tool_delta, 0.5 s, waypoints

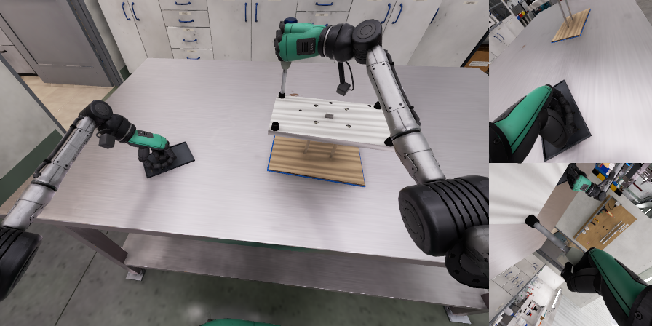R 94 206 607, -22 9 97, -96 16 -23, 0, tips 35 64 103, 20 39 66, 5 37 66, -9 34 61, -22 32 59. L -263 493 415, 1 98 -20, -90 -8 -43, 0, tips 18 -41 104, 19 -54 106, 6 -44 64, -10 -41 57, -21 -41 52. Base. Head 7 39. Camera 491, -1 75 66, 100 2 0

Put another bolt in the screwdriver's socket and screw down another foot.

R507501502500499499500t499501500i501507490m501508494r499510497l500510488 L499500502500500500501t501496499i501503499m500499499r500498498l500499499
